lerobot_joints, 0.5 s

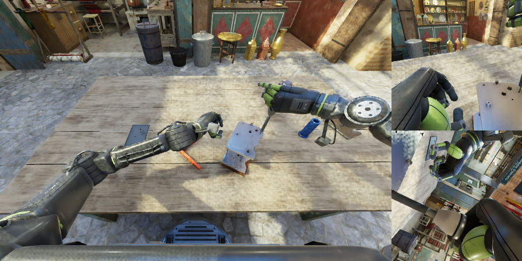R joints 64 85 -65 121 133 -18 -128, 497 -246 302, 95 17 -27, -18 98 0, 0, tips 15 41 123, 21 47 124, 4 45 122, -12 47 122, -27 89 109. L joints 50 23 -68 116 15 -57 89, 457 -106 167, 12 -67 -74, -96 12 -27, 5, tips 18 -32 106, 18 -61 108, 6 -43 74, -10 -40 66, -21 -39 59. Torso joints 384. Base. Head 0 50. Camera 99 -2 589, 64 0 -77, 0 -100 0
{"right_j1.pos": 63.5, "right_j2.pos": 85.3, "right_j3.pos": -64.7, "right_j4.pos": 121.2, "right_j5.pos": 133.4, "right_j6.pos": -17.8, "right_j7.pos": -127.7, "right_grip.pos": 0, "right_thumb_x.pos": 14.8, "right_thumb_y.pos": 41.4, "right_thumb_z.pos": 122.8, "right_index_x.pos": 21.0, "right_index_y.pos": 47.5, "right_index_z.pos": 124.4, "right_middle_x.pos": 4.0, "right_middle_y.pos": 44.9, "right_middle_z.pos": 121.5, "right_ring_x.pos": -12.0, "right_ring_y.pos": 47.2, "right_ring_z.pos": 121.8, "right_little_x.pos": -27.4, "right_little_y.pos": 89.1, "right_little_z.pos": 109.2, "left_j1.pos": 49.6, "left_j2.pos": 22.6, "left_j3.pos": -68.0, "left_j4.pos": 115.9, "left_j5.pos": 14.8, "left_j6.pos": -57.5, "left_j7.pos": 88.7, "left_grip.pos": 5, "left_thumb_x.pos": 17.5, "left_thumb_y.pos": -32.4, "left_thumb_z.pos": 106.0, "left_index_x.pos": 18.0, "left_index_y.pos": -61.1, "left_index_z.pos": 107.9, "left_middle_x.pos": 6.4, "left_middle_y.pos": -43.5, "left_middle_z.pos": 73.9, "left_ring_x.pos": -9.6, "left_ring_y.pos": -40.3, "left_ring_z.pos": 66.3, "left_little_x.pos": -21.2, "left_little_y.pos": -39.0, "left_little_z.pos": 59.4, "t1.pos": 384.3, "forward.pos": 0.0, "left.pos": 0.0, "turn_left.pos": 0.0, "pan.pos": 0.0, "tilt.pos": 50.0}

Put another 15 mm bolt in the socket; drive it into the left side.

{"right_j1.pos": 65.3, "right_j2.pos": 85.3, "right_j3.pos": -65.9, "right_j4.pos": 121.1, "right_j5.pos": 132.5, "right_j6.pos": -18.3, "right_j7.pos": -126.1, "right_grip.pos": 0, "right_thumb_x.pos": 24.7, "right_thumb_y.pos": 66.4, "right_thumb_z.pos": 110.7, "right_index_x.pos": 18.0, "right_index_y.pos": 22.3, "right_index_z.pos": 109.6, "right_middle_x.pos": 4.3, "right_middle_y.pos": 43.4, "right_middle_z.pos": 120.6, "right_ring_x.pos": -12.0, "right_ring_y.pos": 47.4, "right_ring_z.pos": 121.9, "right_little_x.pos": -27.2, "right_little_y.pos": 89.2, "right_little_z.pos": 109.5, "left_j1.pos": 49.7, "left_j2.pos": 22.6, "left_j3.pos": -67.9, "left_j4.pos": 116.1, "left_j5.pos": 15.1, "left_j6.pos": -57.7, "left_j7.pos": 88.6, "left_grip.pos": 5, "left_thumb_x.pos": 17.6, "left_thumb_y.pos": -32.0, "left_thumb_z.pos": 106.1, "left_index_x.pos": 18.0, "left_index_y.pos": -60.9, "left_index_z.pos": 107.8, "left_middle_x.pos": 6.2, "left_middle_y.pos": -42.9, "left_middle_z.pos": 73.6, "left_ring_x.pos": -9.6, "left_ring_y.pos": -40.7, "left_ring_z.pos": 65.6, "left_little_x.pos": -21.4, "left_little_y.pos": -39.4, "left_little_z.pos": 58.6, "t1.pos": 376.6, "forward.pos": 0.0, "left.pos": 0.1, "turn_left.pos": 0.0, "pan.pos": 0.1, "tilt.pos": 50.0}
